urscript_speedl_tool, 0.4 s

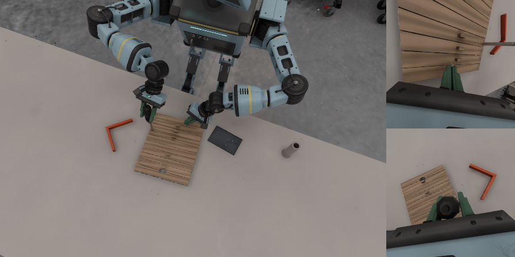R -155 870 467, -25 83 -49, -89 0 45, 35. L 17 1002 510, -58 81 -6, -78 -53 34, 2. Base. Camera 1811, 4 90 43, 100 -5 0

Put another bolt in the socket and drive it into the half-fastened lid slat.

speedl(in_tool([0.000, 0.000, 0.000, 0.00, 0.00, 0.00]), a=5) # right
rq_move(255) # right
speedl(in_tool([0.029, 0.121, 0.084, -0.09, 0.47, 1.17]), a=5) # left
rq_move(255) # left
set_base([0.000, 0.000, 0.000])
